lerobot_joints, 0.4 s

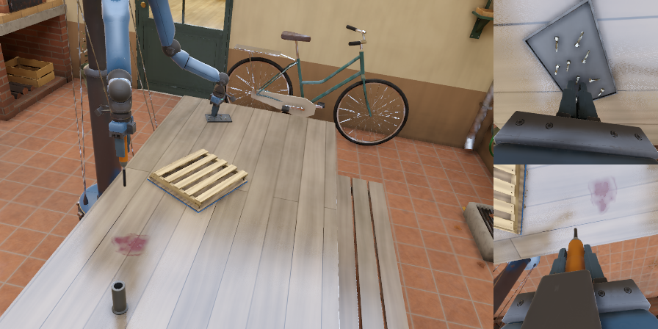R joints 65 21 92 0 -109 -65, 286 -656 290, 3 -7 -100, 0 -100 7, 30. L joints 13 8 61 -4 -76 155, 410 304 25, -14 4 -99, -23 -97 0, 8. Torso joints 845. Base. Camera 837 -1807 1065, -8 84 -54, 98 16 12
{"right_j1.pos": 64.8, "right_j2.pos": 20.8, "right_j3.pos": 92.2, "right_j4.pos": -0.1, "right_j5.pos": -108.9, "right_j6.pos": -65.0, "right_grip.pos": 32, "left_j1.pos": 12.6, "left_j2.pos": 7.9, "left_j3.pos": 61.0, "left_j4.pos": -3.8, "left_j5.pos": -76.4, "left_j6.pos": 154.9, "left_grip.pos": 9, "t1.pos": 844.8, "forward.pos": 0.0, "left.pos": 0.0, "turn_left.pos": 0.0}

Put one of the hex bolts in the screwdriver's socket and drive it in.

{"right_j1.pos": 64.8, "right_j2.pos": 20.7, "right_j3.pos": 92.5, "right_j4.pos": -0.2, "right_j5.pos": -109.1, "right_j6.pos": -65.0, "right_grip.pos": 1, "left_j1.pos": 12.8, "left_j2.pos": 8.8, "left_j3.pos": 58.0, "left_j4.pos": -3.8, "left_j5.pos": -74.2, "left_j6.pos": 154.9, "left_grip.pos": 10, "t1.pos": 844.9, "forward.pos": 0.0, "left.pos": 0.1, "turn_left.pos": 0.0}
